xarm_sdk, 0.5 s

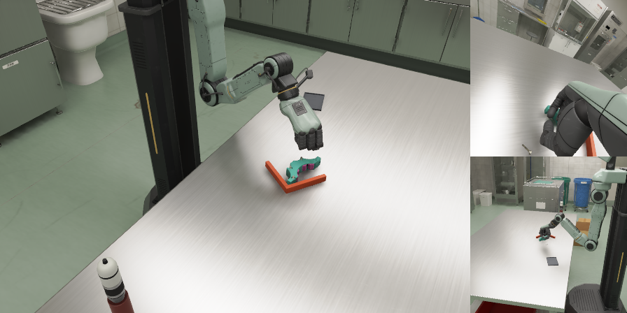R 491 -156 800, 11 10 -99, 74 -67 1, 0, tips 22 43 129, 24 70 130, 8 52 89, -13 48 80. Base. Camera 694 -1130 1542, -33 71 -63, 91 41 -1
arm.set_servo_cartesian([491.2, -155.6, 799.9, 179.2, -8.6, 47.8])
arm.set_gripper_position(0)
arm.move_thumb(22.0, 42.8, 128.7)
arm.move_index(24.3, 70.3, 130.4)
arm.move_middle(8.2, 52.0, 89.3)
arm.move_ring(-13.3, 48.2, 80.0)
base.move(0.0, 0.0, 0.0)

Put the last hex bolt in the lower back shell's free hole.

arm.set_servo_cartesian([455.5, -114.7, 779.4, 178.3, -10.5, 31.1])
arm.move_thumb(22.0, 42.9, 128.7)
arm.move_index(23.7, 70.1, 130.6)
arm.move_middle(8.1, 51.9, 89.2)
arm.move_ring(-13.2, 48.2, 80.1)
